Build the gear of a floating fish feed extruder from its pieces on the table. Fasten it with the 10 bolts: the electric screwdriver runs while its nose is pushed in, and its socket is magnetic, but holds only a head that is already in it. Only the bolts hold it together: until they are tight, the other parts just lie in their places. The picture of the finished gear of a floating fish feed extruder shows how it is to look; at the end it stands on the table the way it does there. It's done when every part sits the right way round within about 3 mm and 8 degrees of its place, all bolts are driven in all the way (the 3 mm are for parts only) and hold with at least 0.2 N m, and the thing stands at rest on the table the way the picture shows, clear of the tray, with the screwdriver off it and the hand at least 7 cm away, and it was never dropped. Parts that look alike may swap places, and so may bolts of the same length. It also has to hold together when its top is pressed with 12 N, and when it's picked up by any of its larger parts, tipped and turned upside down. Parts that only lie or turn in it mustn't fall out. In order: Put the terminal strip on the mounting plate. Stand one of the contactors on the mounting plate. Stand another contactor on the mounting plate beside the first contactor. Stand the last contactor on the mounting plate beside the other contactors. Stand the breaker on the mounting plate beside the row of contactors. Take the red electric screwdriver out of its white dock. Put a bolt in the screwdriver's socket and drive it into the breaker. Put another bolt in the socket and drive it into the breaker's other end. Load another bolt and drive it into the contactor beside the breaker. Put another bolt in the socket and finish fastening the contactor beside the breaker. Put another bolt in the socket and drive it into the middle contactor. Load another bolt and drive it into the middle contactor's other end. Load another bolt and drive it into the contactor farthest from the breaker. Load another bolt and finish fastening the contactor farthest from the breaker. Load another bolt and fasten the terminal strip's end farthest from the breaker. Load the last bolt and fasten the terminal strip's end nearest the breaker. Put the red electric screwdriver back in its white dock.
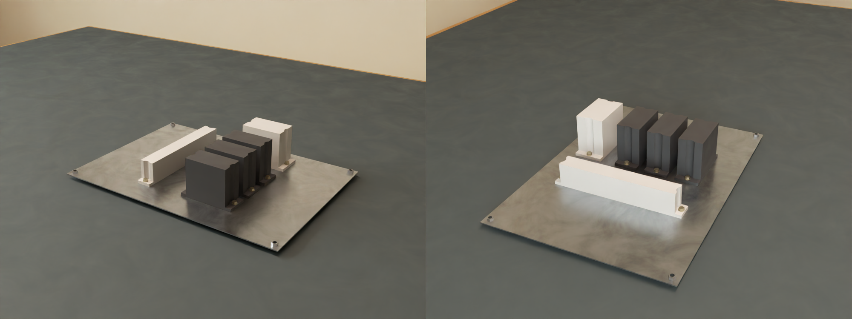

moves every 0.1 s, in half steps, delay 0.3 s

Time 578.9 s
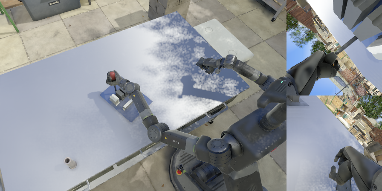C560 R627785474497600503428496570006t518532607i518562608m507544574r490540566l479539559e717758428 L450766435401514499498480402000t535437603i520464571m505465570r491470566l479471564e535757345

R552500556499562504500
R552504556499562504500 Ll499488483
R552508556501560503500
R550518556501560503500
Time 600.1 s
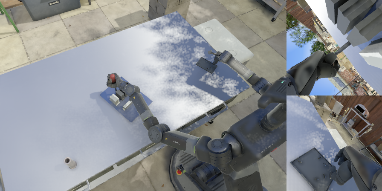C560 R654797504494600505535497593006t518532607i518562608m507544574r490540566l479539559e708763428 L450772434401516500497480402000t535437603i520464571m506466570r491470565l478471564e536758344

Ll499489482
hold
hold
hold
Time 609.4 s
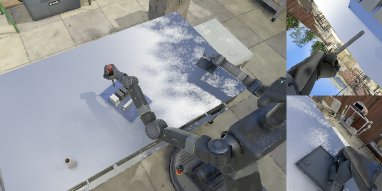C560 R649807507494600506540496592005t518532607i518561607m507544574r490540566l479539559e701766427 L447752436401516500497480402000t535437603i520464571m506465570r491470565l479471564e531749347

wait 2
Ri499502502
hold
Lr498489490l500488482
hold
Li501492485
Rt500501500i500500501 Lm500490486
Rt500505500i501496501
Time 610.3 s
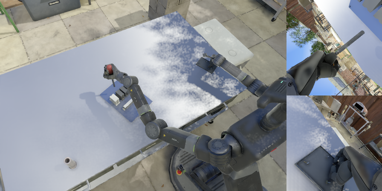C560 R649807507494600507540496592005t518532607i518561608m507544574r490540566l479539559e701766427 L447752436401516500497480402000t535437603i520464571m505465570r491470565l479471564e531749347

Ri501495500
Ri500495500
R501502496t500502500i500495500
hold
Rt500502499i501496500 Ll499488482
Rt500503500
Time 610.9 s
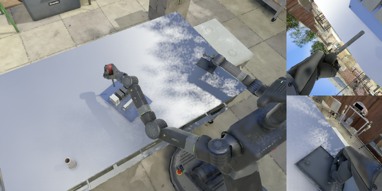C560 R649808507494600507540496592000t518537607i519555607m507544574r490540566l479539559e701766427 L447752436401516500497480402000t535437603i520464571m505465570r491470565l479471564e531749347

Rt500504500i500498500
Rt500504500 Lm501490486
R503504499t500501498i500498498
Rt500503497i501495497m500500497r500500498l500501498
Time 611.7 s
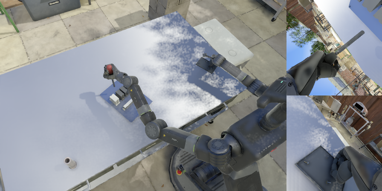C560 R649808507494600507540496592000t517539606i519552608m507544572r490540565l479539558e701766427 L447752436401516500497480402000t535437603i520464571m506465570r491470565l479471564e531749347

Rm500500497r500500497l500500498 Lr499488491
Rm500500497r500500497l500500498
R503504497m500500497r500501497l500501498 Li501493485
Rm500500497l500501498
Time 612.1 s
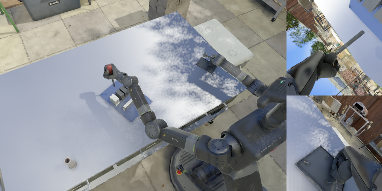C560 R649808507494600507540496592000t517539606i519552608m507544568r490540561l479539555e701766427 L447752436401516500497480402000t535437603i520464571m506465570r491470565l479471564e531749347

Ri501495497m500500497l500501498
Rm500501498r499501498
Rl500501499 Lm499490486r498489490
Rr500501499
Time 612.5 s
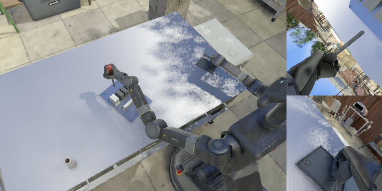C560 R649808507494600507540496592000t517539606i519552608m507544565r490541558l479540552e701766427 L447751436401516500497480402000t535437603i520464571m506465570r491470566l479471564e531749347

Rr500502499e444554455
Ll499489483
R503498492498500499500
R503482492499496497500
R491466484500484500500
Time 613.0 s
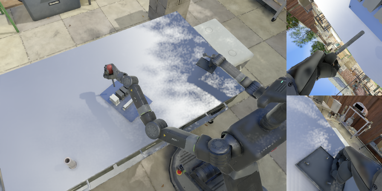C560 R649808507493600507540497592000t517539606i519552608m507545563r490542556l478541551e698769425 L447751436401516500497480402000t535437603i520464571m505465570r491470566l479471564e531749347

R480458472500468500500 L503496497m500490486
R468458457499452497500
R460458450499444496500
R454462444499442496500 L503496499i501493484
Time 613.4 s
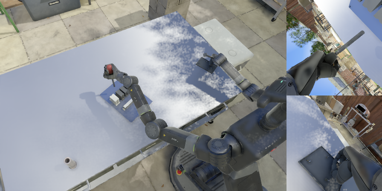C560 R648804505494600506533497594000t517539606i519552608m507545563r490543556l478541551e695773421 L447752436401516500497480402000t535437603i520464571m505465570r491470566l478471564e531749347

R451472440499440496500
R450482438499440497500
R448490437499440497500e520494503
R447494435499440497500 Lm501490486
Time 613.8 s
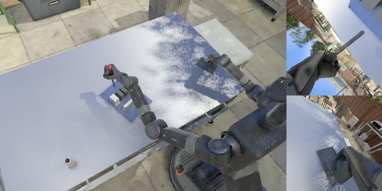C560 R639796495495600503496496600000t517539606i519552608m507545563r490543556l478541551e701773420 L447752436401516500497480402000t535437603i520464571m505465570r491470565l478471564e531749347

R448494435501440498500
R450496438503440499500
R453500441504440499500
R456500444506440500500
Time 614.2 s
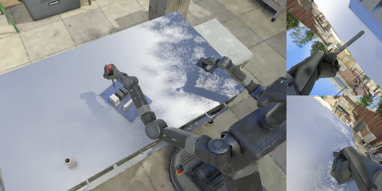C560 R629795483497600502456497590000t517539606i519552608m507545563r490543556l478541551e705772420 L447752436401516500497480402000t535437603i520464571m506465570r491470565l478471564e531749347

R459498448508440501500
R462496451510440501500 Lm500490486
R467498455511442504500
R468498457514444507500
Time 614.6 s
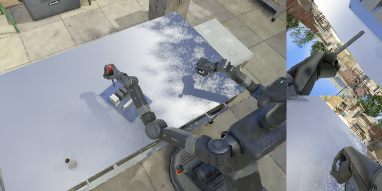C560 R619795472497600504424495564000t517539606i519552608m507545563r490543556l478541551e706772421 L447752436401516500497480402000t535437603i520464571m506465570r491470565l478471564e531749347

R470498458516444508500 Lr499489490
R471496456518444508500
R471498456519444511500
R471500456521444514500 L507496498l500488482
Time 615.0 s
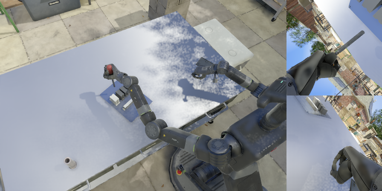C560 R612795463492599511405489529000t517539606i519552608m507545563r490543556l478541551e708770422 L447752436401516500497480402000t535437603i520464571m506465570r491470565l478471564e531749347

R470500458522446516500 L514496496501502498500
R471500456524448517500 L532498492504508495500
R471498456525448519500 L559502489506516494500m499490486
R468500451525448519500 L586506484510522491500e500552439
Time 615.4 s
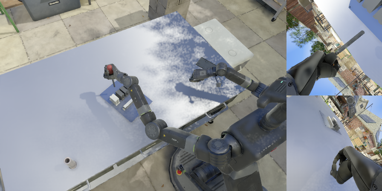C560 R605794455479596519403480489000t517539606i519552608m507545563r490543556l478541551e709769422 L448752436401516500497480402000t535437603i520464571m506465570r491470565l479471564e531749347

R466500452525448519500 L604508481510526489500
R465502450525448519500 L611508479510528489500
R460500450525448519500 L611510479510528489500
R459500448525448519500 L610510481510528489500
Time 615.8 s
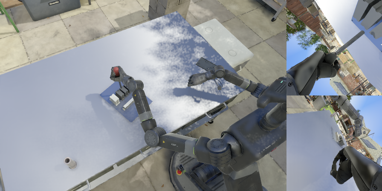C560 R598794447459588524416474453000t517539606i519552608m507545563r490543556l478541551e708770422 L460753434403520512485485402000t535437603i520464571m505465570r491470565l479471564e530756338

R458500445525448519500 L610512481511530487500l499488483
R457502442525448519500 L611512479511530487500m500490486
R456504444526448517500 L608512481510530489500
R456506444526448517500 L610510483510530489500
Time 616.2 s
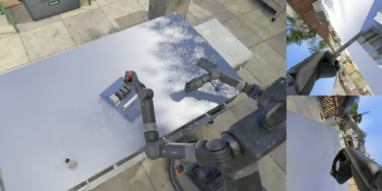C560 R588794436440578520442476422000t517539606i519552608m507545563r490543556l478541551e702772421 L482756431409525532465494407000t535437603i520464571m505465570r491470565l479471564e531764324

R457510447526448517500 L609510485511530487500
R457514447523448519500 L612512484511530487500
R458520449523450519500 L612512484511530487500
R467530461520460515500t500503499 L614512483511530487500
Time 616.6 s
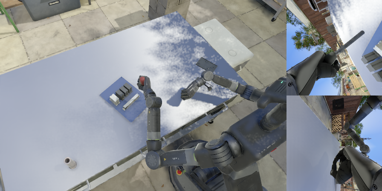C560 R579795425426567509475486404000t517539606i519552608m507545563r490543556l478541551e691774421 L503759429419528552447503416000t535437603i520464571m505465570r491470565l479471564e532768312

R480540474514474509500 L612510484510528489500
R492538487507486505500 L605516486510526491500
R498528493i501495496 L592524490510522491500m501490486
R501518498 L570532493505516493500
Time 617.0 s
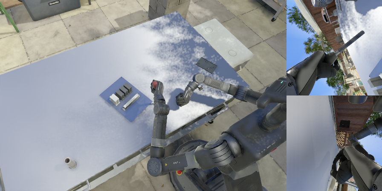C560 R570800416419558494507499400000t517539606i519552608m507545563r490543556l478541551e678774420 L526762426434530569432514429000t535437603i520464571m505465570r491470565l479471564e535770303

R501510498 L546538497
R502504501 L525534500
R502502501 L515528501l498489483
L509514499r498488491
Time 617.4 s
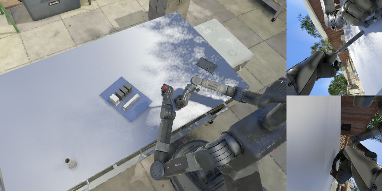C560 R569806414418557492511501401000t517539606i519552608m507545563r490543556l478541551e675775418 L542767424445528579424521439000t535437603i520464571m506465570r491470565l479471564e539774298

hold
Lm500490486
L502496501l499488483
hold
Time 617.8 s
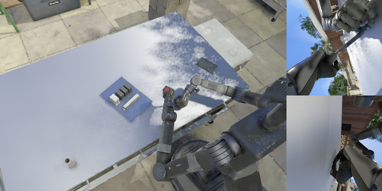C560 R569806414418557492511501401000t517539606i519552608m507545563r490543556l478541551e675775417 L544773424445529579423521439000t535437603i520464571m506465570r491470565l478471564e542777297

hold
hold
Ll500488483
Lm499490486
hold
Lr499489490
hold
hold
hold
hold
Lm500490486l499489482
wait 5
Lm501489486
hold
Ll499488483
hold
Ri501494496
hold
hold
Lm500489486
hold
hold
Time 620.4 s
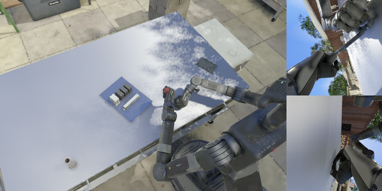C560 R569806414418557492511501401000t517539606i519552608m507545563r490543556l478541551e675775417 L544773425445529579423521439000t535437603i520464571m506465570r491470565l479471564e542777297

hold
Lr498488491
hold
Lm499490486
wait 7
L504498499m500489486
L505504498r499489490
L508512496
L505512498i501493485
L506510500
L506506500m501489486
L506504500
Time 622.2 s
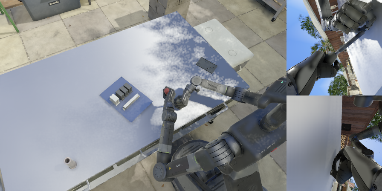C560 R569806414418557492511501401000t517539606i519552608m507545563r490543556l478541551e675775417 L545774424445529579424521439000t535437603i520464571m505465570r491470565l479471564e543778297

L504502499
L504504501
L504508501
L506512502l500488483
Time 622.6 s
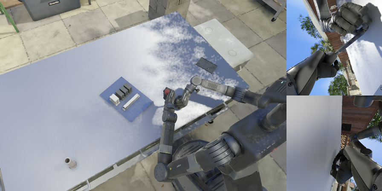C560 R569806414418557492511501401000t517539606i519552608m507545563r490543556l478541551e675775417 L546776424445529579423521439000t535437603i520464571m506465570r491470565l479471564e544778297

L504510499
Lm500489486
L504504501
hold
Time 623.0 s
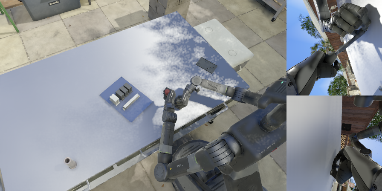C560 R569806414418557492511501401000t518539606i519552608m507545563r490543556l478541551e675775417 L546777425446529579423522439000t535437603i520464571m506465570r491470565l479471564e544778297

hold
L505502498l499488483
Rt500502500r500500501 L504502499
R502500501m500500501l500500501 L504504501
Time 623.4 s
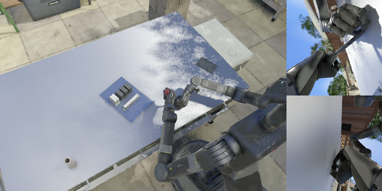C560 R569806414418557492511501401000t518539606i519552608m507545563r490543556l478541551e675775417 L546778425446530579424522439000t535437603i520464571m506465570r491470565l479471564e544779297

Rm500500502r500499502 L504504501m499489486
L505502498
Ri501495496 L504502499
hold
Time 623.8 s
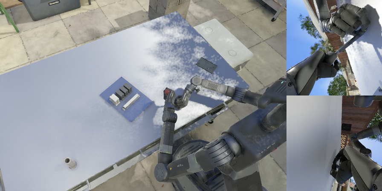C560 R569806414418557492511501401000t518539606i519552608m507545563r490543557l478541551e675775417 L546778425446529579424522439000t535437603i520464571m506465570r491470565l479471564e544779297

Rl501499501 L504502501
L503500499
L501496498
L501494498m500489486
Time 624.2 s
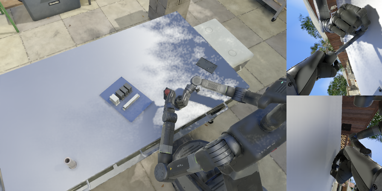C560 R569806414418557492511501401000t518539606i519552608m507545565r490542558l478541552e675775417 L546778425446529579424522439000t535437603i520464571m505465570r491470565l479471564e545779297

L501490498r498488491
L499486497
L496484499
Ri501494496 L496484499
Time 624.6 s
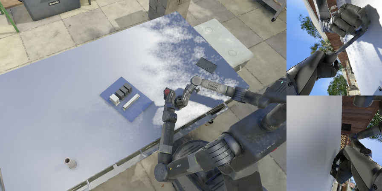C560 R569806414418557492511501401000t518539606i519552608m507545565r490542558l479540553e675775417 L546777424446529579424522439000t535437603i520464571m505465570r491470565l479471564e544779297

Rt500503499m500500499r500501499l500501499 L496480499m501490486
Rr500501498 L494478498
R503500499t501504498i501497499l500501499 L494476498
Rm500500499l500501499 L494478500
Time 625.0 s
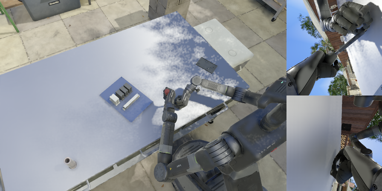C560 R569806414418557492511501401000t517539606i519552608m507545565r490542558l479540553e675775417 L545775424445529579424521439000t535437603i520464571m505465570r491470566l479471564e544778297

L496484499
Ri500496498 Ll498489483
L503496499
Lm500490486r499489490
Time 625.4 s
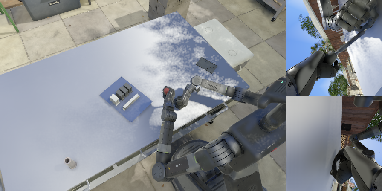C560 R569806414418557492511501401000t518540606i520550607m507545564r490543556l478542552e675775417 L544771424445529579423521439000t535437603i520464571m506465570r491470566l479471564e541776297

Rt501504498 Ll499488483
hold
hold
Ll499488483
hold
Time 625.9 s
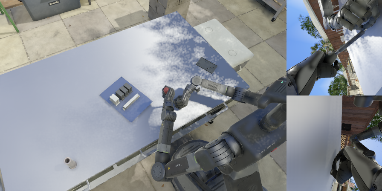C560 R570806414418557492511501401000t518540606i519550607m507545563r490543556l478542551e675775417 L543771424445529579423521439000t535437603i520464571m506465570r491470565l478471564e540775297

hold
hold
Lm499490486
Ll500488483
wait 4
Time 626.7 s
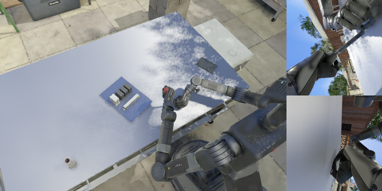C560 R570806414418557492511501401000t518540606i519550607m507545563r490543556l478542551e675775417 L543771424445529579423521439000t535437603i520464571m505465570r491470565l479471564e540775297

hold
Ll499488483
Lm500490486
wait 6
Lm501489486
hold
hold
hold
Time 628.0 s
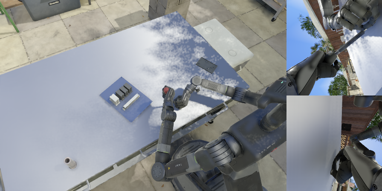C560 R570806414418557492511501401000t518540606i519550607m507545563r490543556l478542551e675775417 L543771424445529579423521439000t535437603i520464571m506465570r491470565l479471564e540775297

hold
hold
Lr498488491
Lm500490486
Ll498489483
hold
hold
Ll500488483
Ll499488483
Lm499490486
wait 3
Lr499489490
hold
Ll500488483
Lm500490486
hold
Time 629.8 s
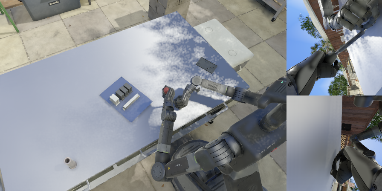C560 R570806414418557492511501401000t518540606i519550607m507545563r490543556l478542551e675775417 L543771424445529579423521439000t535437603i520464571m505465570r491470565l478471564e540775297

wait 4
Lm501490486
hold
hold
Ll499488483
hold
hold
hold
Lm500490486
hold
hold
hold
Li502493484
hold
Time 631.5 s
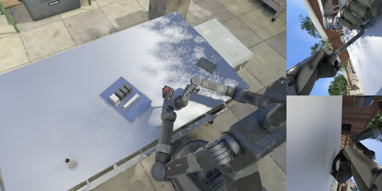C560 R570806414418557492511501401000t518540606i519550607m507545563r490543556l478542551e675775417 L543771424445529579423521439000t535437603i520464571m506465570r491470565l479471564e540775297

Lm499490486
hold
Li501493484
Ll498489483
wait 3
Lr498489491l499488483
Lm500489486
Rt501508496i501493496m500500501l501499501 L498488499l500488483
